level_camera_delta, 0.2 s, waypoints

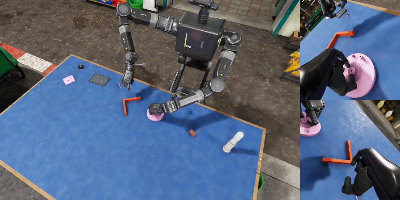R -152 978 830, 0 100 0, -30 0 -96, 21, tips 17 22 106, 17 71 108, 6 44 74, -10 40 66, -21 39 60. L 25 1047 648, -4 100 4, 87 5 -49, 10, tips 17 -28 107, 18 -63 108, 6 -45 63, -10 -43 56, -22 -42 51. Base. Camera 1065, -1 81 59, 100 1 0

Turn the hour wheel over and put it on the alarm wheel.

R501500499500500500501t500500500i500500500m500500500r500501499l500500500 L500503500500500499490t500497498i501507497m500500500r500500500l500500500 B500500500
